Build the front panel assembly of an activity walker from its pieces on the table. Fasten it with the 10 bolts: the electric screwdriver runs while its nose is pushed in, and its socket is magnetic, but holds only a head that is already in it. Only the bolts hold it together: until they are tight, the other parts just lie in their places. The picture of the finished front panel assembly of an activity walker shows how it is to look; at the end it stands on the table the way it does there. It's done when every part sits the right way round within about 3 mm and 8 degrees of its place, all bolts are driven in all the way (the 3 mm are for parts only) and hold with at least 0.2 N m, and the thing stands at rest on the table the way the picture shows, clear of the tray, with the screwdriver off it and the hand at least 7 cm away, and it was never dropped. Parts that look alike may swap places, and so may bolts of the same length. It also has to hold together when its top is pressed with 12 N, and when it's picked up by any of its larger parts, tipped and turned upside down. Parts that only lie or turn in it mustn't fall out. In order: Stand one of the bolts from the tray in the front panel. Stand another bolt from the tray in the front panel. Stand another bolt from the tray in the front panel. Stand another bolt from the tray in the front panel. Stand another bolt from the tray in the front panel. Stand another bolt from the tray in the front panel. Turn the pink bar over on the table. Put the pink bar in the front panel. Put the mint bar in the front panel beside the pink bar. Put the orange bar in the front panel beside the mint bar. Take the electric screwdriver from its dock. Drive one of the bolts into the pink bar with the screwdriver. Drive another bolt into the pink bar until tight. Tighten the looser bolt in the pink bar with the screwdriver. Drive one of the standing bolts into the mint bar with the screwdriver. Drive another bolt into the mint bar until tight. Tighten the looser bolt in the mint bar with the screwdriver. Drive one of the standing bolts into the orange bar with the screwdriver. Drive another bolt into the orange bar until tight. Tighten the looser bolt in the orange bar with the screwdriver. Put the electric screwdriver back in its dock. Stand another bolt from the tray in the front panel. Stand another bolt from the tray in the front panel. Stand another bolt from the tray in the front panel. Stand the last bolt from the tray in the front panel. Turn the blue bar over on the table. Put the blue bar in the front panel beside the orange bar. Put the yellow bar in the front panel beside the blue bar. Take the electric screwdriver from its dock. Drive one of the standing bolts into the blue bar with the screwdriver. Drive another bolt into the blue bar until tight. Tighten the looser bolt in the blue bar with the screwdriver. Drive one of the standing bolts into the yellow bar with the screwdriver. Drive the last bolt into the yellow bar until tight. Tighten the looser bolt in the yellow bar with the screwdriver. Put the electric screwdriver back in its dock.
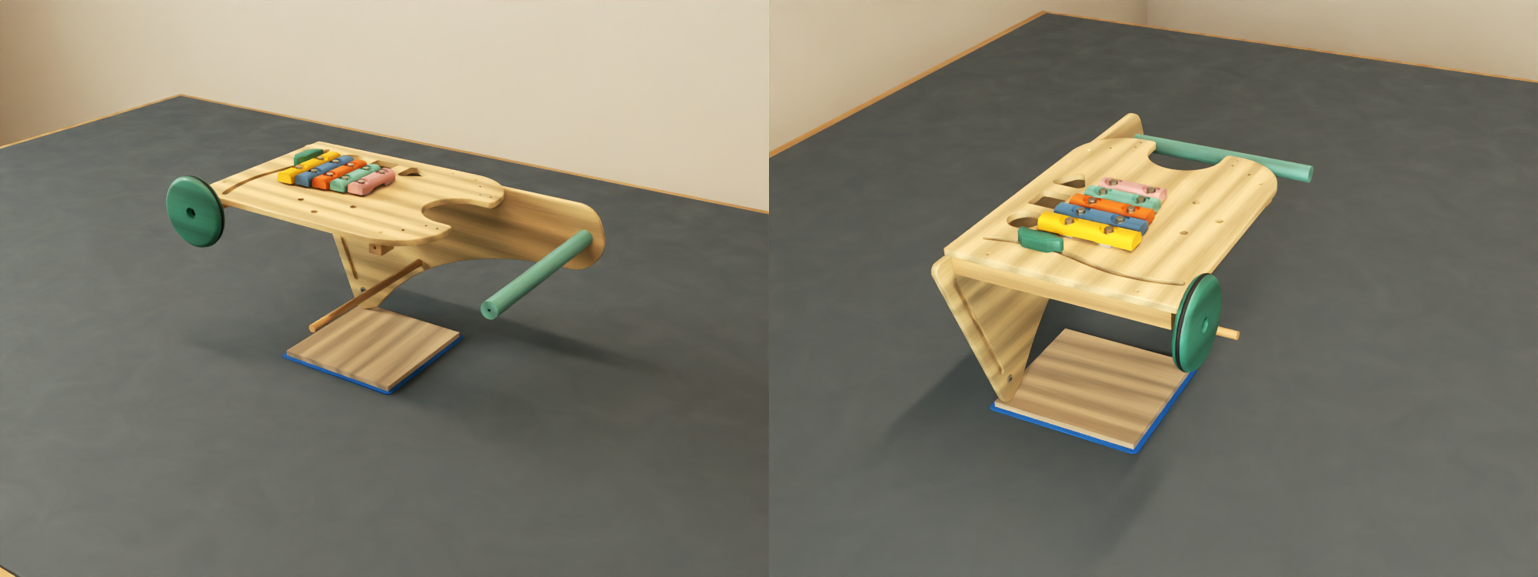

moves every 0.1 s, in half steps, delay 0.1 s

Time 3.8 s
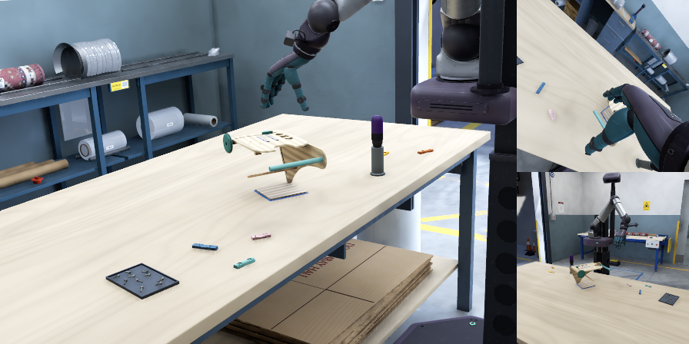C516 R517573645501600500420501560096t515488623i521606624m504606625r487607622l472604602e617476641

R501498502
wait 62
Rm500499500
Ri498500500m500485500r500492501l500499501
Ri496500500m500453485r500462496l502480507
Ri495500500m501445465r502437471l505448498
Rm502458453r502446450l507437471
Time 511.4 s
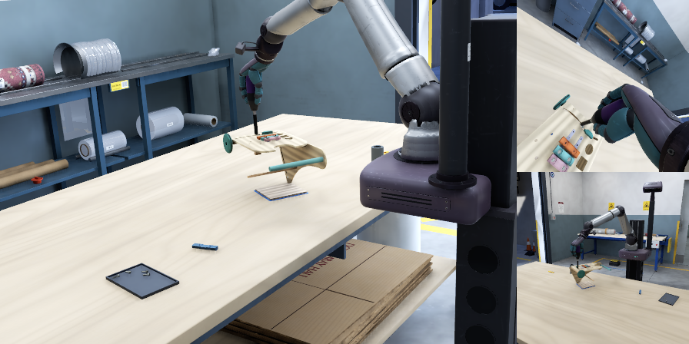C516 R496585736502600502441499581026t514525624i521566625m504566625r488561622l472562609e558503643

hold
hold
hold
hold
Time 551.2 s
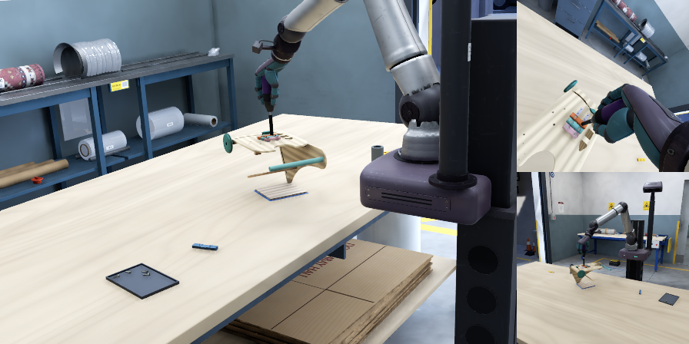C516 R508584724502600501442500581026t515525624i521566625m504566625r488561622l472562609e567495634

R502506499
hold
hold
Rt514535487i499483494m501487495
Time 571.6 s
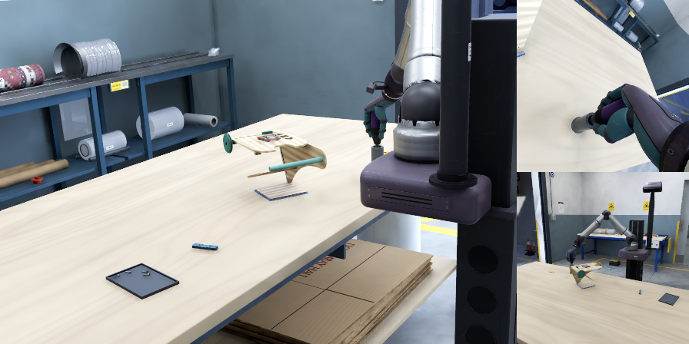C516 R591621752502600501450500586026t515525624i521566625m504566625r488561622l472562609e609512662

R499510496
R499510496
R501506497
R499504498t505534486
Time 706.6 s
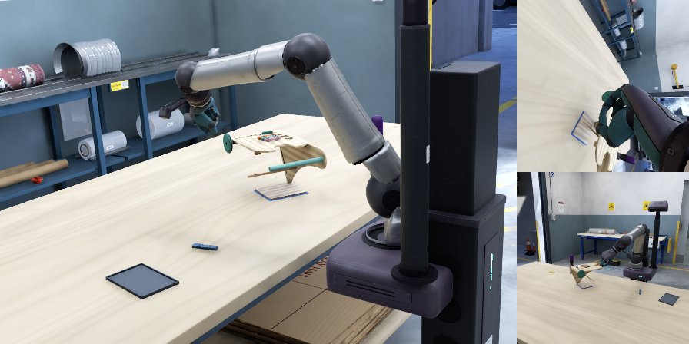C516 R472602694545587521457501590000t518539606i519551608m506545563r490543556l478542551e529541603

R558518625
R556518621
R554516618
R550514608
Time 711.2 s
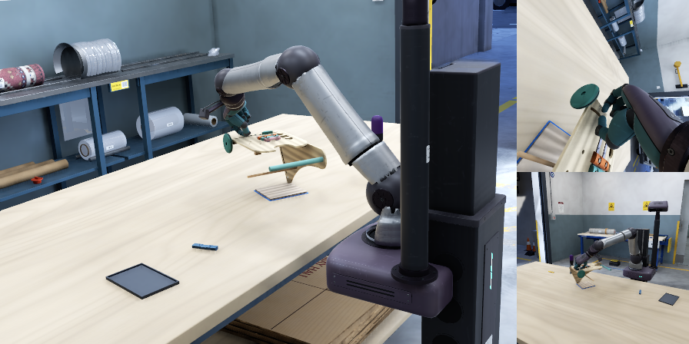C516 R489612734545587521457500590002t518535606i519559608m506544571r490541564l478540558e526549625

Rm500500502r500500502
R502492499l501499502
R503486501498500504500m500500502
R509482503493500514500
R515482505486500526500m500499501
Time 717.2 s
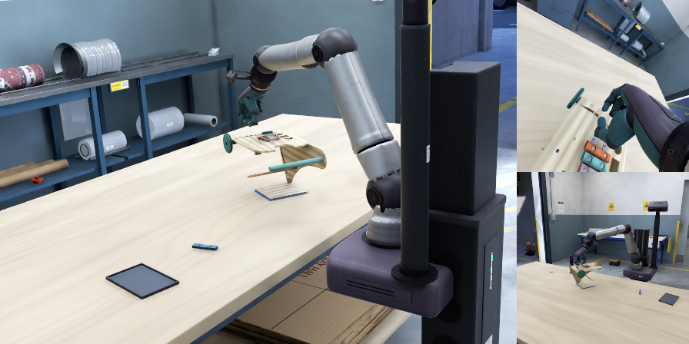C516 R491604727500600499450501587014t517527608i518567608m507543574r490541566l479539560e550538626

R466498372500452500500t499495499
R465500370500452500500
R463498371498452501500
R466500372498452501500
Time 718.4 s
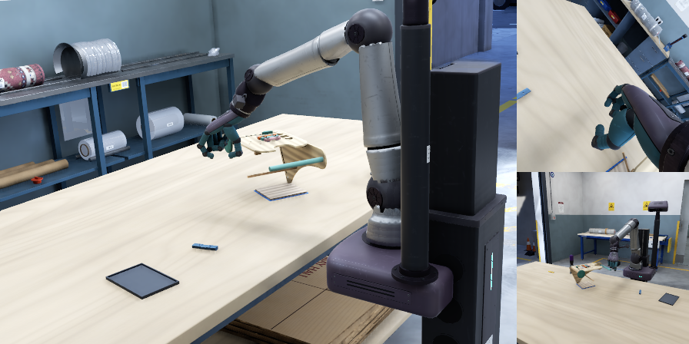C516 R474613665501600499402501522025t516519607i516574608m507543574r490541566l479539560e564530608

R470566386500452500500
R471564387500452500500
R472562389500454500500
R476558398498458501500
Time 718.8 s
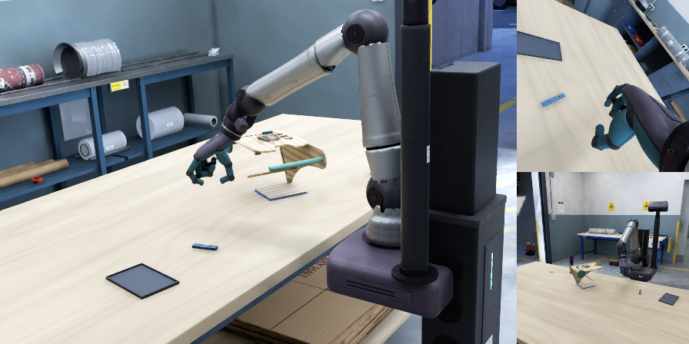C516 R467625643501600500401501489025t516519607i516574608m507543574r490541566l479539560e561531611

R481554409498462501500
R486550435498470501500
R492546459500478500500
R497536481500488500500
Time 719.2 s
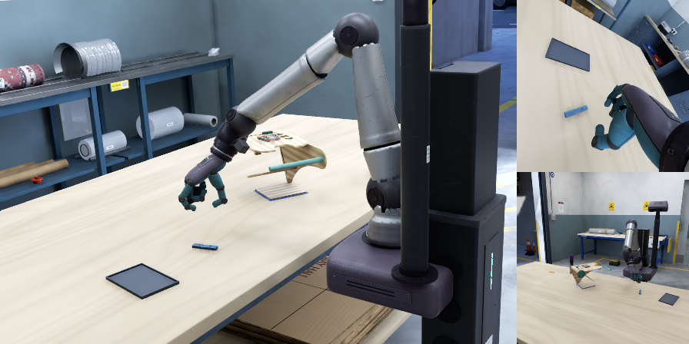C516 R464635628501600499405501468025t516519607i516574608m507543574r490541566l479539560e556533616

R500522493
R503510498
hold
hold
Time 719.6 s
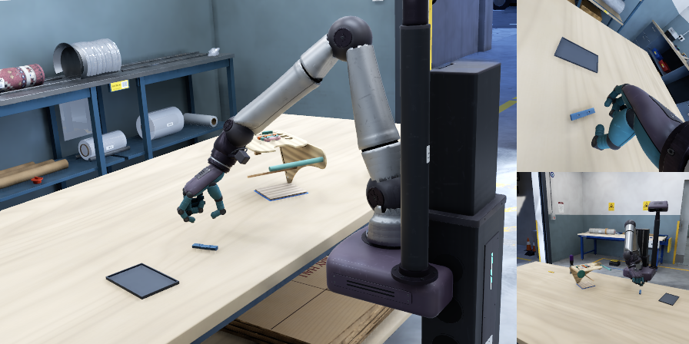C516 R463639627501600499406501465025t516519607i516574608m507543574r490541566l479539560e555534618

hold
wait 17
R503500498500494500500t501505500i501495500
R504502495498484501500
R506506491504474502500
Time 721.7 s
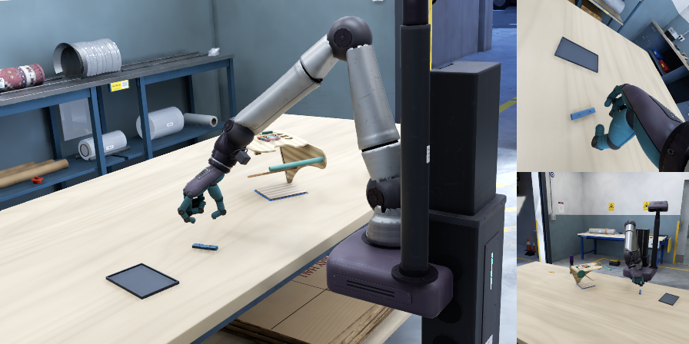C516 R463639626501600499407501464024t516520607i517573608m507543574r490541566l479539560e555534618

R508510487512464507500t500503500
R510512486519458511500t500500499i500498499
R512514485523454516500t500503498i501494497m500500498r500500498l500500498
R512514485523454521500t500508497i501490496m500500497r500500497
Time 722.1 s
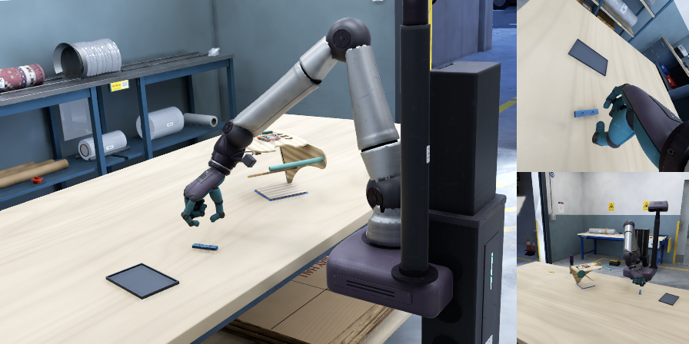C516 R464641625497600505415500447016t517525607i517569608m507543574r490541566l479539560e555535621

R511514483523456523500i501492497m500500497l501500497
R511514483523456523500t500498501i499505502m500500502r500500502l500500501
R511514483521456525500m500500502r500500502
R512516485519456526500
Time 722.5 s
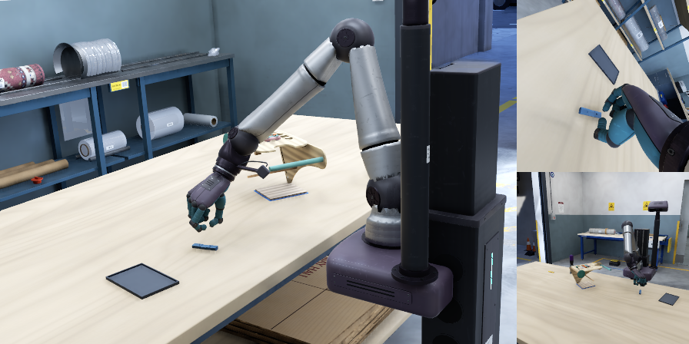C516 R465643623482597516432499426006t517531604i518561605m507543571r490540564l479539557e557536625

R511516488518456527500m500500501r500500501
R511520488517462529500
R509526489519472536500
R511528491517484537500
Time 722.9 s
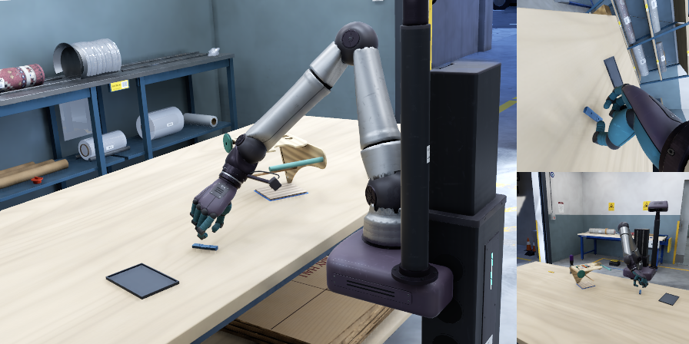C516 R466646620463591520453500412015t517525606i517568607m507543574r490540566l479539559e561539633

R508524494514494532500
R506514498510498522500
R503508501506500513500e525546556
hold
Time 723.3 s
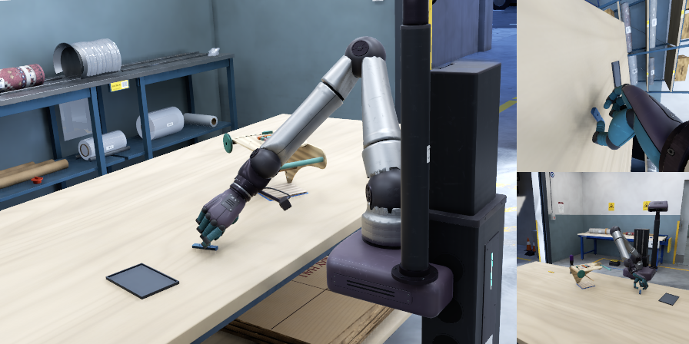C516 R466651619444579524460500409016t517525606i517568607m507543574r490540566l479539559e569551652

hold
R502500499
hold
hold
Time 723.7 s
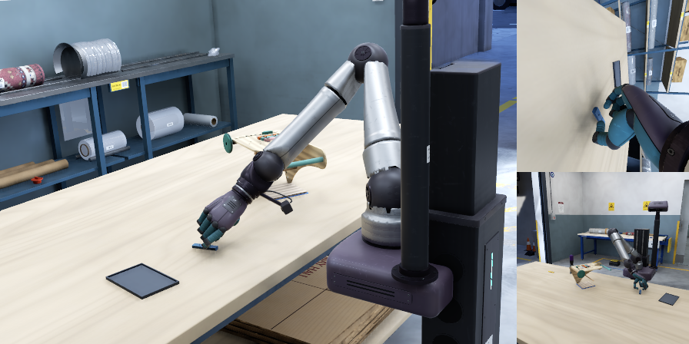C516 R466651619443578525459500409016t517525606i517568607m507543574r490540566l479539559e570553654

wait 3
R502502499
R502506499
R502512499
R502512499
R502508499
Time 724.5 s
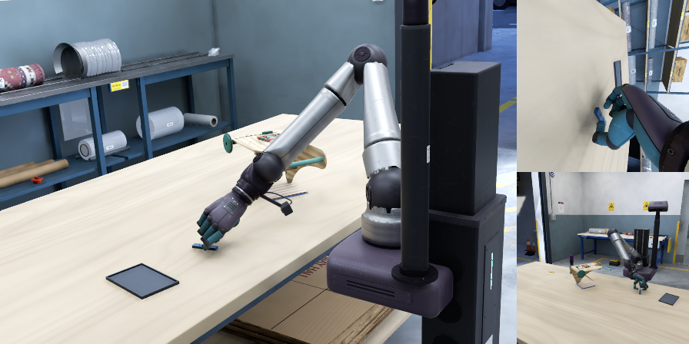C516 R466652619443578525459500409016t517525606i517568607m507543574r490540566l479539559e569554655

R502506499
R502506499
R502506499
R502504499
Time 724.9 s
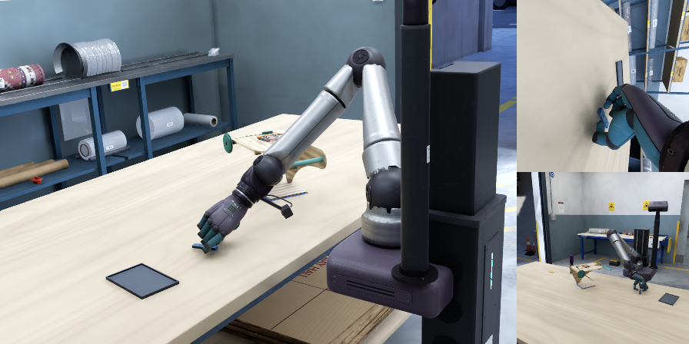C516 R466654619443578525459500409016t517525606i517568607m507543574r490540566l479539559e569556657

R502504499
R502504499
R502498499t500500501
R502498499i500500501
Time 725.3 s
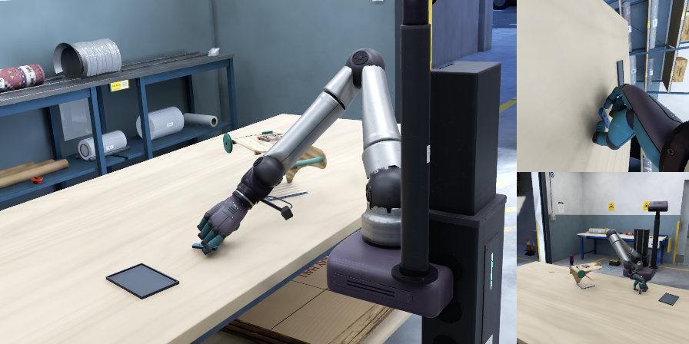C516 R466654619443578525459500409016t517525606i517568607m507543574r490540566l479539559e569556657

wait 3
Rt501500500
Rt501501500i500499500
Rt500502499i500498499
Rt501505498i501495498m500500498r500500498l500500499
Rt501508497i501493497m500500497r500500497l501500497
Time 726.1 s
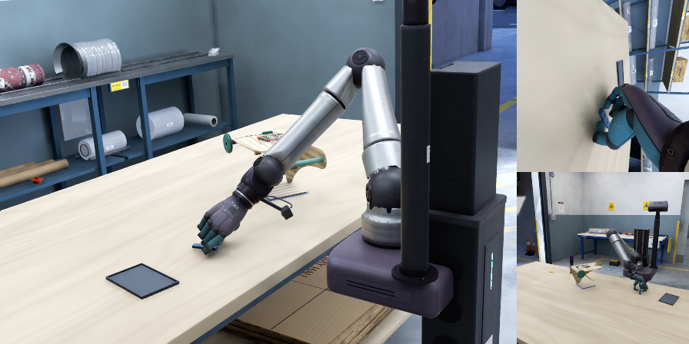C516 R466654619443578525459500409014t517526606i517568608m507543574r490540566l479539559e569556657

Rt501507498i501493498m500500497
Rt501505499m500500497r500500497l501501497
Rt500504500i500497500m500500497r500500497l501500498
Rt500504500i500496500m500500497l500500498
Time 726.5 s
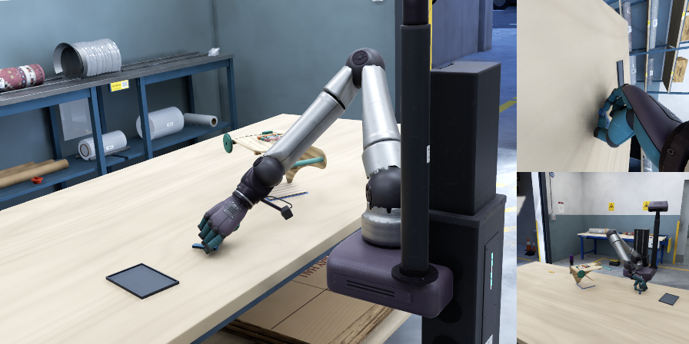C516 R466654619443578525459500409003t518534604i518561605m507543570r490540562l479540556e569556657

Rm500500497r500500497l500500498
Rm500500497l500500498
R500502500t501504498i501495498m500500497r500501497l500501498
Rt500506498i501493497m500500497l500501498
Rm500501498r499501498
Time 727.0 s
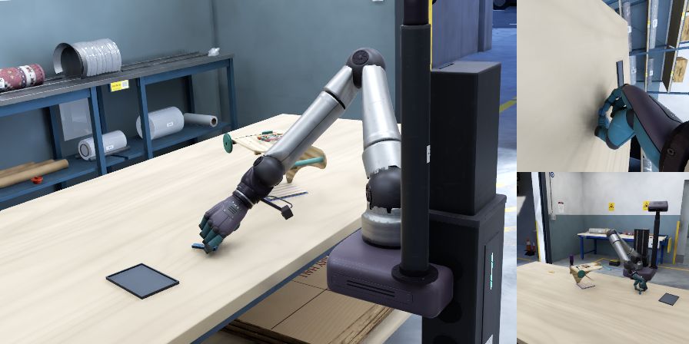C516 R466654619443578525459500409002t518534605i518560607m507543565r491541558l479540553e569556657

R502502499t501506498m500501498r499501498l500501499
Rm500501499l500501499
Rm500501499r500501499
Rr500502499
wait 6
R500496500
R500490500
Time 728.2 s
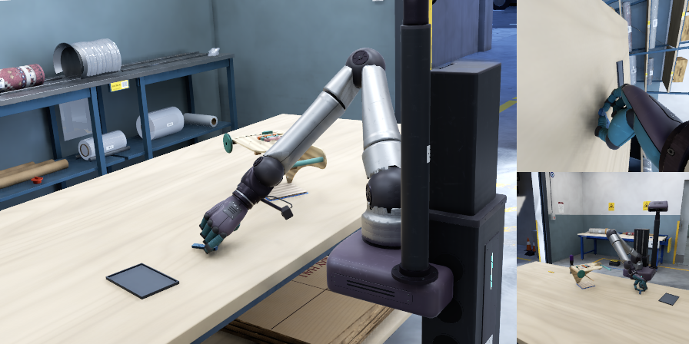C516 R466654619443578525459500409003t517534605i518560607m507545563r490543556l478542551e569556657

R498482501497500492500e491466465
R498474501493502483500t500507497i501493497
R496472501486504468500
R494472502479510457500
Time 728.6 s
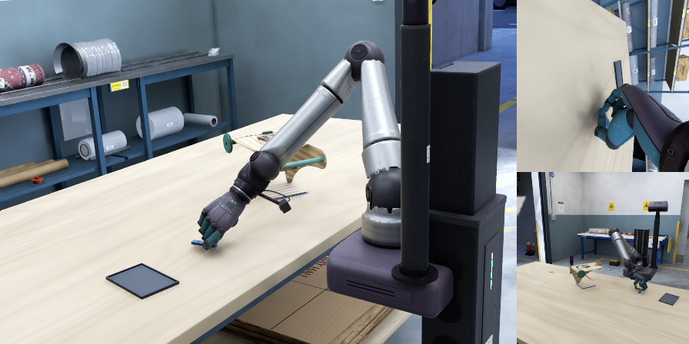C516 R466651619448582523459500409003t518534605i518560607m507545563r490543556l478542551e567551652

R491472504476512449500
R491472504475514447500
R492474506474516446500
R494476506472516447500
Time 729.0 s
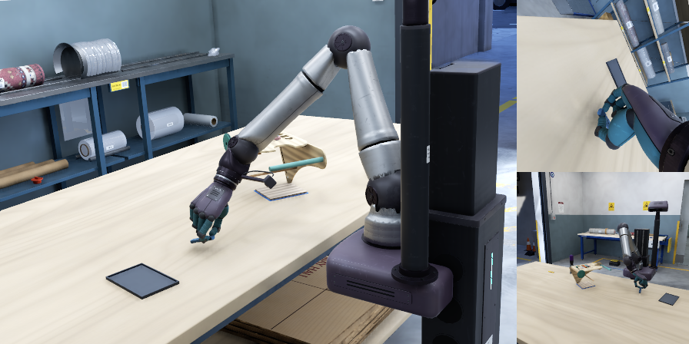C516 R465648619476596513453500412003t518534606i518560607m507545563r490543556l478542551e556540634

R494480506470516448500
R494482506469514449500t501507497
R494486506467514450500
R494488506467514450500
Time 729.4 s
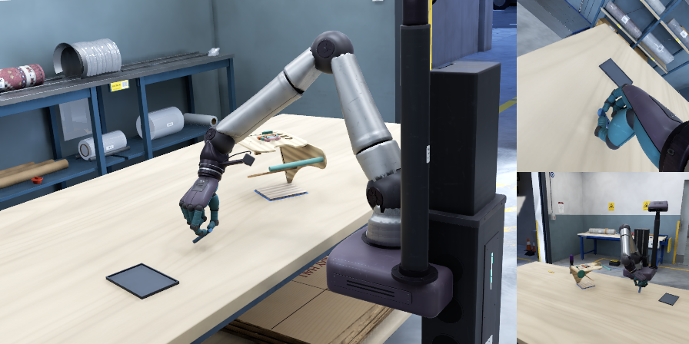C516 R465644620507600495445500416003t518534606i518560607m507545563r490543556l478542551e546542633

R496490505465516451500
R496492505465514451500
R496494505464514452500
R496496505462514453500
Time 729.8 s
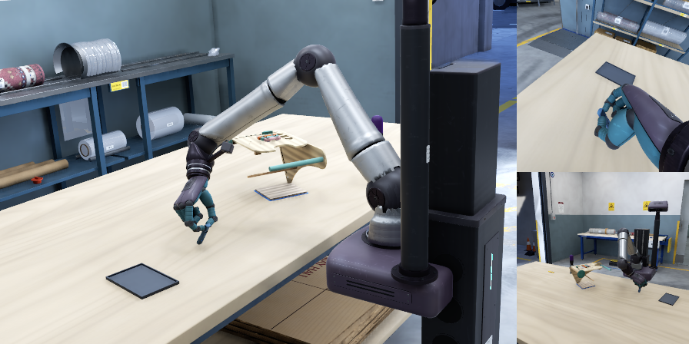C516 R465642620537588471437500422003t518534606i518560607m507545563r490543556l478542551e534553640

R498498504460514454500
R498500504459514455500
R498502504459514455500
R496504505460516457500
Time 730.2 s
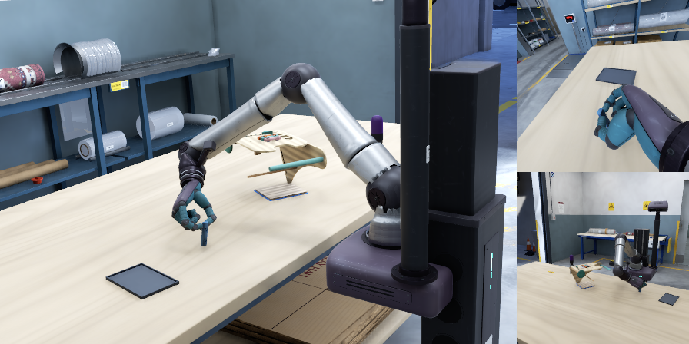C516 R465641620553569451432500427003t518534606i518560607m507545563r490543556l478542551e528561645

R497504502458514458500
R498506504456514459500
R499506503461510466500
R499506503470506472500
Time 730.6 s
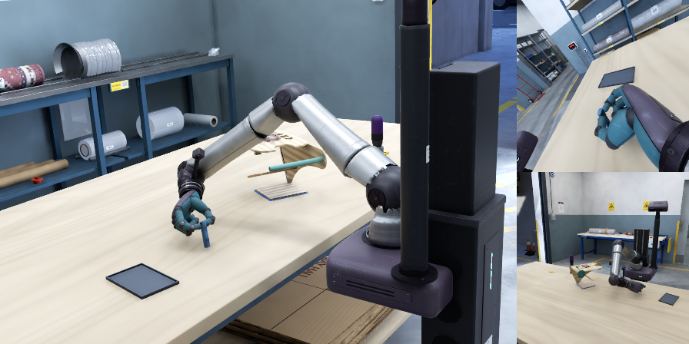C516 R465641620562539432426500433003t518534606i518560607m507545563r490543556l478542551e523574651

R500504500482502483500
R498504501
R497502502
R496502505
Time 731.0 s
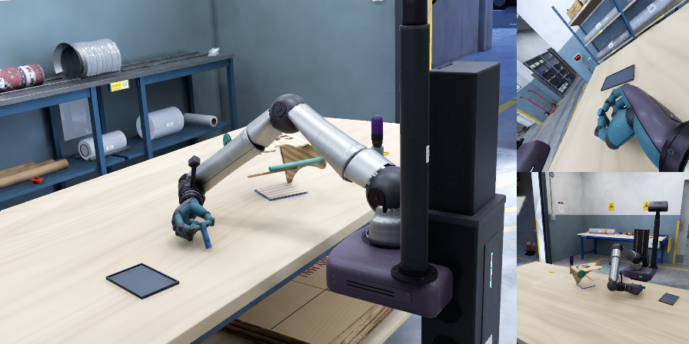C516 R464642620564525427425500434003t518534606i518560607m507545563r490543556l478542551e521581654

R496504505
R496504508
R496504508t500507497
R496504508t500506498i501494497
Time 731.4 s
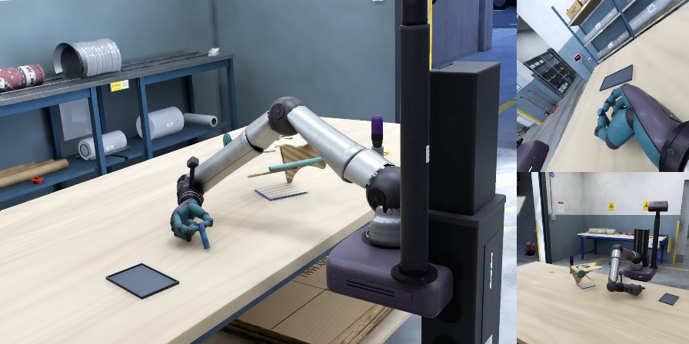C516 R463642621564526427425500434003t518534606i518560607m507545563r490543556l478542551e520583655

R497502507t500502499i500498499
R496502508t500499500i500501500
R494500509t500497500i499503500
R492498510t500494500i499506500
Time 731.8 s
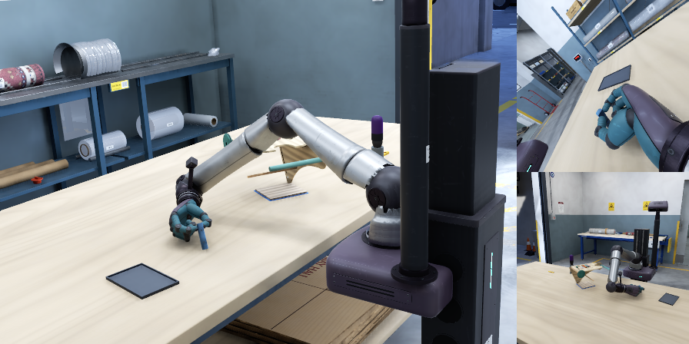C516 R462643622564526428425500434003t518534606i518560607m507545563r490543556l478542551e519584655

R492496510t500492500i499508500m500499505r500499502l500499501
R492492510t499494500m500498507r500498506l500498505
R496492508m500499508r500498504l500499504
R497494507m500500506r500499507l500499503
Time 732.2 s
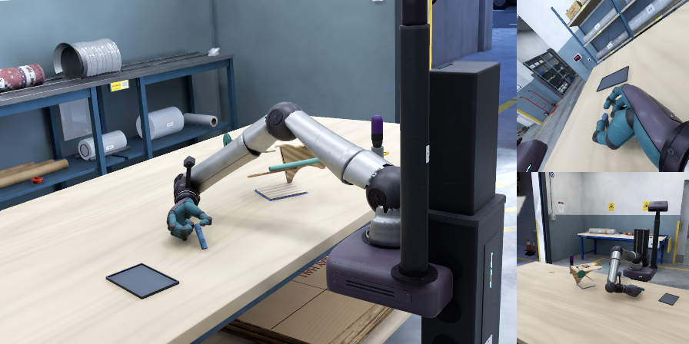C516 R460642624564526428425500434014t517526606i517568607m507543568r490542559l478540554e519586655

Rm500500504r500499505l501498503
Rm500500503r500499505
Rr500500502l501499503
Rr500500501
hold
